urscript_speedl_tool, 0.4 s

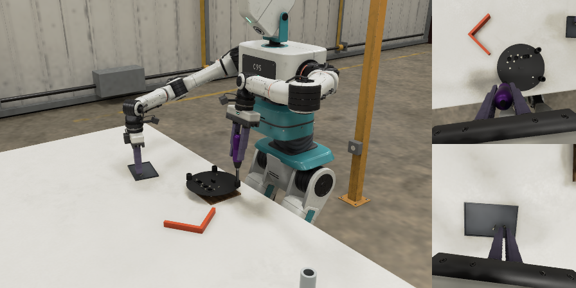R -321 721 1511, 0 100 0, 32 0 -95, 7. L 64 591 1347, -14 98 -10, -56 0 83, 33. Base. Camera 751, -1 38 93, 100 2 0

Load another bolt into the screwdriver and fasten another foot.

speedl(in_tool([0.000, 0.000, 0.000, 0.00, 0.00, 0.00]), a=5) # right
rq_move(238) # right
speedl(in_tool([0.007, -0.002, -0.039, 0.00, 0.00, 0.00]), a=5) # left
rq_move(209) # left
set_base([0.000, 0.000, 0.000])
